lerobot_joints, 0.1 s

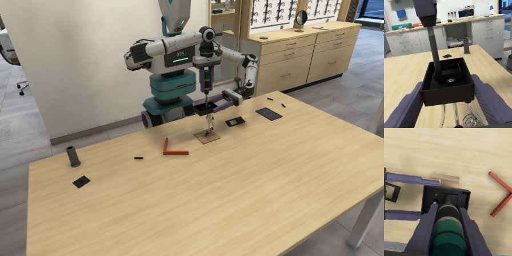R joints 111 15 -86 89 -70 100 81, 424 -23 304, 0 -1 -100, -9 -100 1, 34. L joints 60 52 -82 100 -23 45 -97, 414 15 184, -8 -98 -17, -100 9 0, 75. Torso joints 334. Base. Camera 1342 -708 784, -71 46 -53, 56 83 -3
{"right_j1.pos": 110.8, "right_j2.pos": 15.5, "right_j3.pos": -86.3, "right_j4.pos": 89.1, "right_j5.pos": -69.8, "right_j6.pos": 99.5, "right_j7.pos": 81.2, "right_grip.pos": 27, "left_j1.pos": 59.9, "left_j2.pos": 52.4, "left_j3.pos": -81.6, "left_j4.pos": 100.1, "left_j5.pos": -23.0, "left_j6.pos": 45.4, "left_j7.pos": -97.1, "left_grip.pos": 59, "t1.pos": 334.4, "forward.pos": 0.0, "left.pos": 0.0, "turn_left.pos": 0.0}

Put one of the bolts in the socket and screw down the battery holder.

{"right_j1.pos": 110.7, "right_j2.pos": 15.7, "right_j3.pos": -86.4, "right_j4.pos": 89.3, "right_j5.pos": -69.9, "right_j6.pos": 99.4, "right_j7.pos": 81.0, "right_grip.pos": 0, "left_j1.pos": 59.7, "left_j2.pos": 52.2, "left_j3.pos": -81.7, "left_j4.pos": 99.9, "left_j5.pos": -23.0, "left_j6.pos": 45.3, "left_j7.pos": -97.3, "left_grip.pos": 51, "t1.pos": 334.3, "forward.pos": 0.1, "left.pos": 0.0, "turn_left.pos": 0.0}
